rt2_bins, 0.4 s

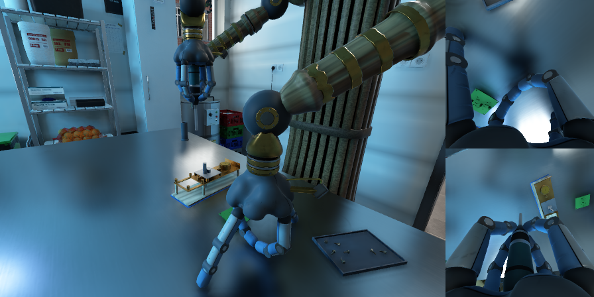R 579 -137 287, -1 -2 -100, 86 51 -2, 26, tips 0 -22 176, 23 0 175, 1 23 176, -23 0 176. L 675 283 9, 0 0 -100, -3 100 0, 0, tips 0 9 163, 136 0 166, 0 -9 163, -134 0 167. Base. Camera 945 519 345, -57 -76 -32, -80 60 1

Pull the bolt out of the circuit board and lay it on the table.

0 128 128 128 128 128 128 240 128 128 128 128 128 128 128 128 128 128 128 128 124 128 125 128 128 128 255 128 128 128 128 128 128 128 128 128 128 128 128 128 128 128
